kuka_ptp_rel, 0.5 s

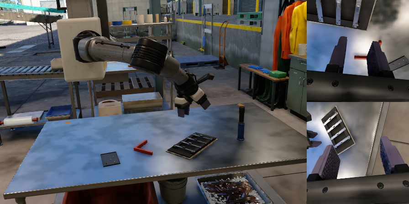R joints 93 57 -120 117 41 -27 74, 521 -211 407, 54 44 -71, 37 -89 -27, 70. L joints 58 23 -87 87 60 -79 20, 495 72 246, 0 0 -100, -73 -69 0, 36. Torso joints 585. Base. Camera 193 -1441 819, 8 95 -31, 99 -10 -5

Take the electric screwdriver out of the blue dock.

R: PTP_REL {A1 3.17, A2 -6.57, A3 -1.49, A4 -6.65, A5 33.32, A6 -10.74, A7 -17.84}
L: PTP_REL {A1 -0.05, A2 -0.08, A3 -0.10, A4 -0.21, A5 -0.04, A6 0.19, A7 -0.06}
SET_torso({t1 1.5})
